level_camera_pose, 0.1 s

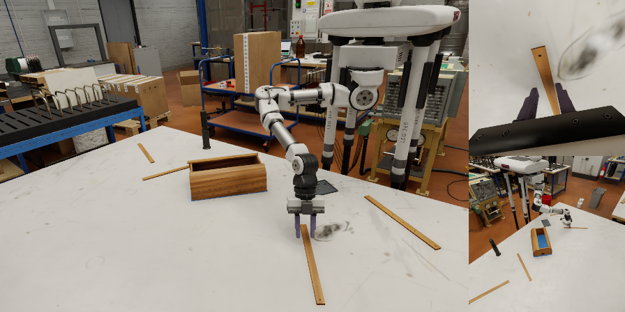R 192 635 744, -2 95 -32, 100 0 -7, 34. Base. Camera 661, -2 42 90, 100 5 0
R548659436498595468600500493034 B500500500

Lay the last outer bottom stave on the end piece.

R548659426499599484600500493034
